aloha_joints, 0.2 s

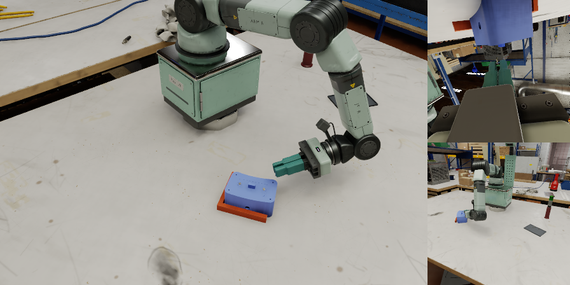R joints -8 75 9 83 -54 96 -13, 406 -99 102, -44 -87 -24, 89 -45 0, 6. Camera 874 -688 816, -59 48 -65, 63 78 0
[-0.142, 1.310, 0.149, 1.455, -0.944, 1.673, -0.220, 0.07]

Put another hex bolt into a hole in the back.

[-0.135, 1.335, 0.139, 1.436, -0.953, 1.659, -0.223, 0.04]
